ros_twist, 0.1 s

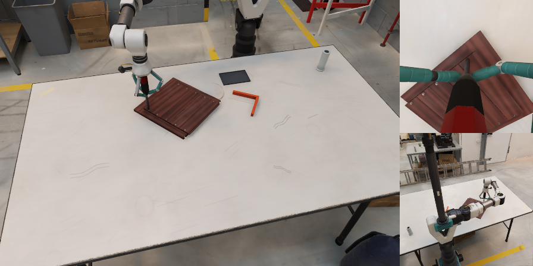R 450 -658 856, 2 0 -100, -86 50 -2, 17, tips 0 -15 166, 14 8 166, -12 7 166. Base. Camera 1486 -702 1783, -63 18 -76, 26 96 1

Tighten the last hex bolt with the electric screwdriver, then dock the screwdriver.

twist: {linear: {x: 0.004, y: 0.002, z: -0.004}, angular: {x: 0.00, y: 0.00, z: 0.00}}
gripper: {position: 0.003}
thumb: {thumb_x: 0.000, thumb_y: 0.000, thumb_z: 0.000}
index: {index_x: 0.000, index_y: 0.000, index_z: 0.000}
middle: {middle_x: 0.000, middle_y: 0.000, middle_z: 0.000}
cmd_vel: {linear: {x: 0.000, y: 0.000}, angular: {z: 0.00}}
